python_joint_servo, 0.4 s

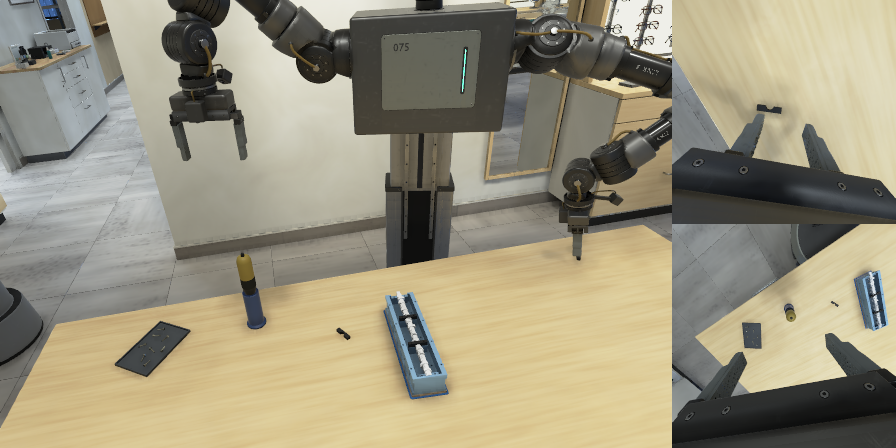R joints -15 138 8 125 -51 29 146, 387 -437 441, 0 0 -100, 1 100 0, 110. L joints 34 75 -115 134 -21 -64 5, 118 418 52, 3 16 -99, 95 -32 -2, 54. Torso joints 840. Base. Camera 1174 -76 744, -85 -13 -51, -12 99 -7
right.servo_j([-0.267, 2.406, 0.141, 2.185, -0.882, 0.509, 2.555])
right.gripper.move(0.110)
left.servo_j([0.600, 1.312, -2.003, 2.331, -0.374, -1.114, 0.088])
left.gripper.move(0.054)
torso.move(0.840)
base.move(0.000, 0.000, 0.000)

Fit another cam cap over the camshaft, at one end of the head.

right.servo_j([-0.268, 2.406, 0.141, 2.185, -0.882, 0.508, 2.555])
left.servo_j([0.426, 1.350, -1.995, 2.268, 0.035, -1.065, -0.206])
